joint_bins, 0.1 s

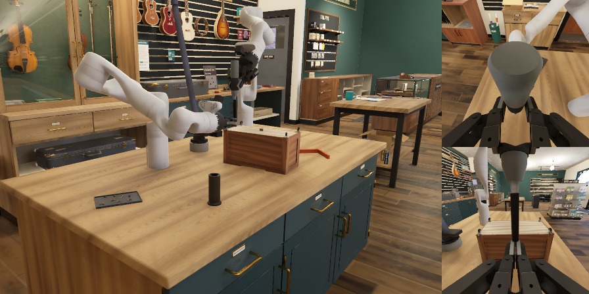R joints -67 71 -62 106 -20 65 121, 414 -255 237, -8 99 -11, 100 9 0, 1. L joints 49 21 6 88 -51 39 -110, 408 -224 379, 11 -76 -64, -99 -13 -1, 30. Camera 1226 -1304 464, -62 75 -24, 77 64 1

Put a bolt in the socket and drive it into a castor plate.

128 128 128 128 128 128 128 13 128 128 128 128 128 128 127 0
